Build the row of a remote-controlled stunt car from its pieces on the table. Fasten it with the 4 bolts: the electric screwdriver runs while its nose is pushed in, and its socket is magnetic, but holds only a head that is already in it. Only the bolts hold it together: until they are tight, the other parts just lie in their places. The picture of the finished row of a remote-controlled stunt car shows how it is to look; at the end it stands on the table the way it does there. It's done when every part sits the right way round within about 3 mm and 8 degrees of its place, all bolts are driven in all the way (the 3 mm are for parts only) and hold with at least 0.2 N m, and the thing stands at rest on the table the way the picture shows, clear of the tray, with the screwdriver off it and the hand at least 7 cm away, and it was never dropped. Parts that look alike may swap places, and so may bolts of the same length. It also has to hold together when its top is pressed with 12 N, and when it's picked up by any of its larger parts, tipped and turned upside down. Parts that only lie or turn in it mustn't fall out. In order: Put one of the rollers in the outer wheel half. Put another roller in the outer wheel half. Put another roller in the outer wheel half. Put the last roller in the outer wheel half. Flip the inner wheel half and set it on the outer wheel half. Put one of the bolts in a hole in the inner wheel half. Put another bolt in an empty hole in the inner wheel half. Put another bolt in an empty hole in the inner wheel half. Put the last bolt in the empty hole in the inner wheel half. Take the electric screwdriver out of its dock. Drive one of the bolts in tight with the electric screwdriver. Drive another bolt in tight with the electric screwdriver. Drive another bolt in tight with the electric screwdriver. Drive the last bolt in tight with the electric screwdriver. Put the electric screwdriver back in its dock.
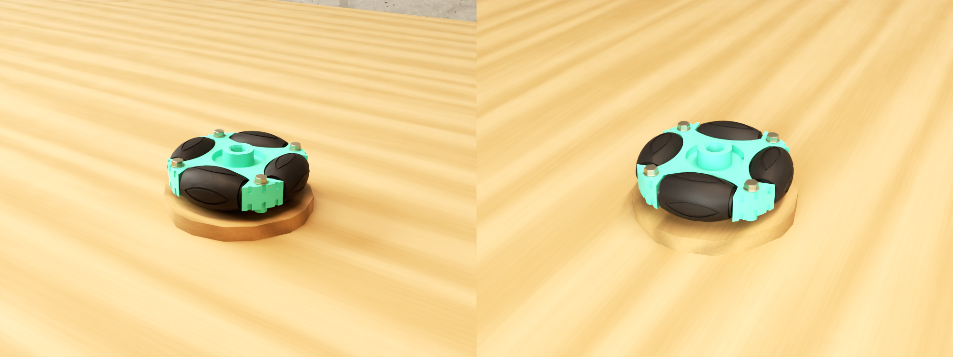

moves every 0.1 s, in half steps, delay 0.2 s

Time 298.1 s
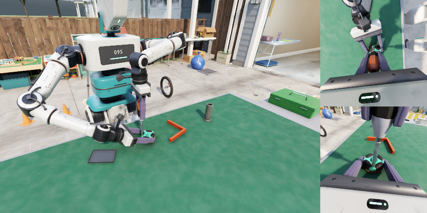C529 R485637426571546553559502420077e369577399 L477602420501600500455500589030e520524479

hold
hold
hold
hold
hold
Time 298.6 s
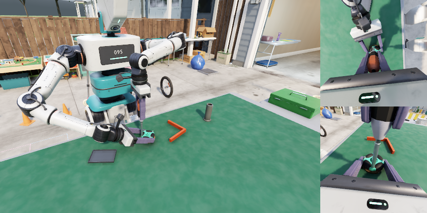C529 R485637426571546553559502420077e369577399 L477603420501600501455500589030e520524479

hold
hold
hold
hold
hold
